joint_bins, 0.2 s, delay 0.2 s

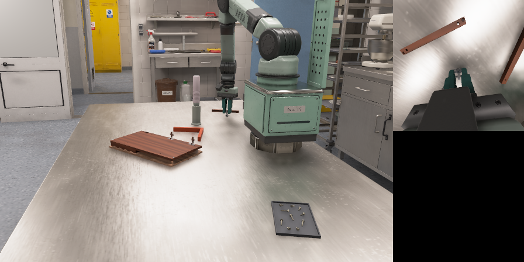R joints 69 56 -13 110 39 18 9, 78 -462 29, 0 0 -100, -84 55 0, 17. Camera 513 1210 443, -16 -94 -29, -99 16 0

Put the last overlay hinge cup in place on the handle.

126 123 125 130 127 131 129 31
